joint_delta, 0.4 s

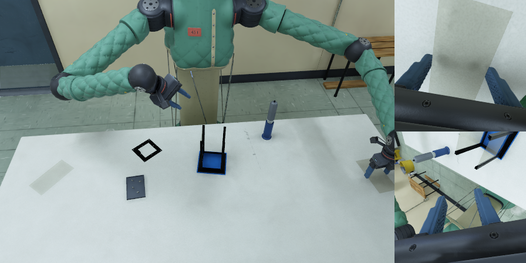R joints 67 47 -50 113 116 -89 42, 654 -125 373, -28 60 -75, 31 -68 -66, 44. L joints 64 65 -74 73 -98 79 15, 807 697 32, 0 0 -100, -14 99 0, 85. Torso joints 659. Base. Camera 1534 -140 1114, -69 5 -72, 8 100 -1

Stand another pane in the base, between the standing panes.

R497501499501498501498500 L534524512564507549530487 T504 B500500500
